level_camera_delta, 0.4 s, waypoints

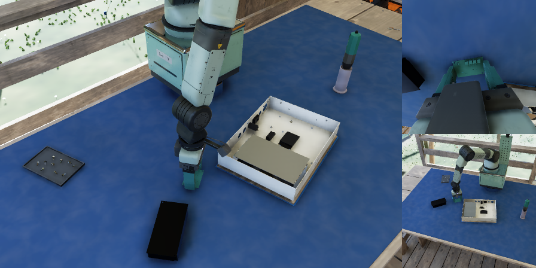R -23 818 725, 0 100 0, 23 0 97, 65. Camera 830, 0 68 74, 100 0 0

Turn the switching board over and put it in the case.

R500483501500500500490
